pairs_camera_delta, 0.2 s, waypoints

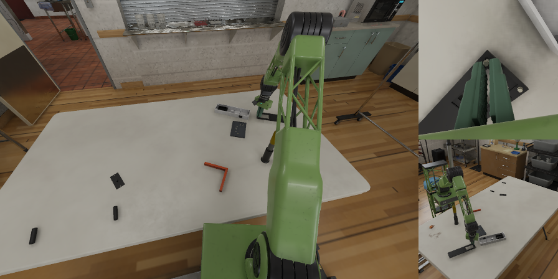R 353 -162 1131, -6 76 65, -70 -50 52, 6. Base. Head 2 48. Camera 747, 0 -67 -74

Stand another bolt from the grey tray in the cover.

position x=-1 y=-3 z=-3 grip=-1 | base forward=+0 left=+0 turn_left=+0.0
